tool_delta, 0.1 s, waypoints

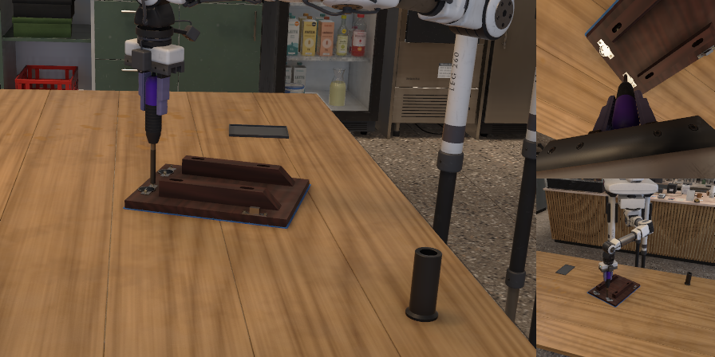R -198 410 1658, -1 100 4, 81 3 -59, 32. Base. Camera 591, 1 31 95, 100 -5 0

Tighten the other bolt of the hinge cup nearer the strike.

R504496500497497489468 B500500500
